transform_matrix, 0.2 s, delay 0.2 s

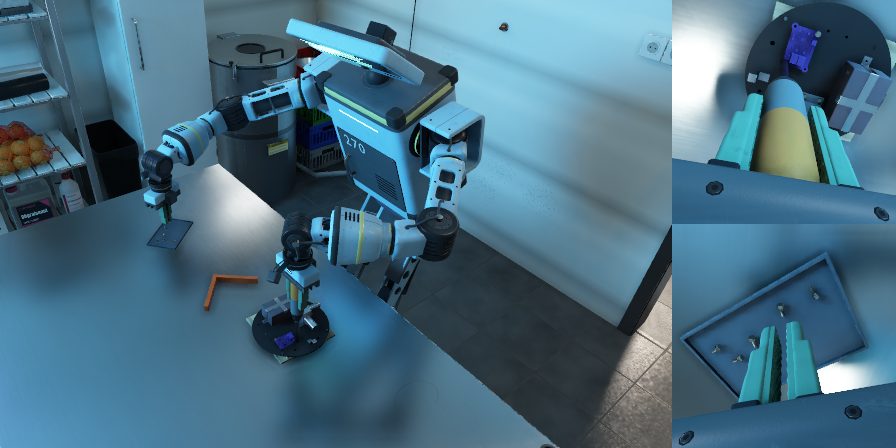R 609 -383 46, 0 0 -100, -92 -39 0, 7. L 562 269 170, 0 0 -100, 2 -100 0, 34. Base. Camera 1127 1029 1113, -53 -60 -60, -77 64 5
right matrix: 0.394 -0.919 0.002 0.609 -0.919 -0.394 -0.001 -0.383 0.002 -0.001 -1.000 0.046; gripper: 0.007
left matrix: 1.000 0.017 0.002 0.562 0.017 -1.000 0.001 0.269 0.002 -0.001 -1.000 0.170; gripper: 0.034
base: 0.000 0.000 0.000

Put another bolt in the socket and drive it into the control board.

right matrix: 0.394 -0.919 0.001 0.610 -0.919 -0.394 -0.002 -0.383 0.002 -0.001 -1.000 0.046; gripper: 0.008
left matrix: 1.000 0.000 0.003 0.561 0.000 -1.000 0.002 0.268 0.003 -0.002 -1.000 0.164; gripper: 0.000
